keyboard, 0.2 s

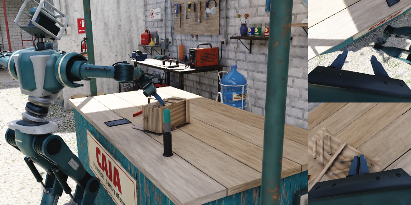R 30 426 1720, 62 78 1, 1 0 -100, 6. L -658 326 2193, 33 94 -9, -26 0 -96, 69. Base. Camera 599, -1 24 97, 100 3 0

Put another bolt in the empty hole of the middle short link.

R> f3 x6
